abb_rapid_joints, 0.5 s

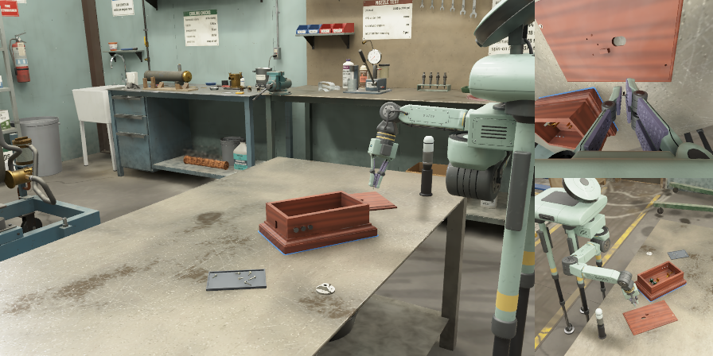R joints 95 100 -85 98 -64 85 55, 617 -299 855, 12 28 -95, -77 -58 -27, 6. Torso joints 581. Base. Camera -55 1309 1359, 55 -79 -27, -82 -57 -3
MoveAbsJ [95.5,99.8,-85.4,98.4,-63.6,85.2,55.0], vmax, fine, tool0;
g_MoveTo 6.1;
Set_torso [581.4];
Set_base [0.0,0.0,0.0];

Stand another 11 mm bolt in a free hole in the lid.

MoveAbsJ [95.0,103.9,-95.4,95.5,-69.0,84.2,75.2], vmax, fine, tool0;
g_MoveTo 0.0;
